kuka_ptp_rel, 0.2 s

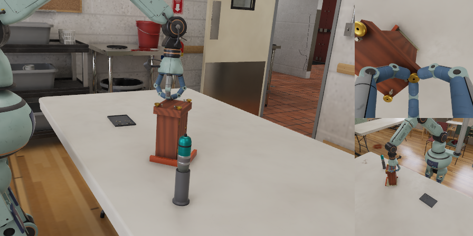R joints 16 43 83 -5 53 -69, 543 -181 196, -6 -7 -100, 57 82 -9, 15, tips 0 -16 132, 14 8 132, -13 7 132. Torso joints 321. Base. Camera -50 -1214 494, 50 81 -29, 86 -51 6

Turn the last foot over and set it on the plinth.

PTP_REL {A1 -0.01, A2 0.10, A3 -0.02, A4 -0.01, A5 -0.07, A6 0.02}
GRIP(0.0)
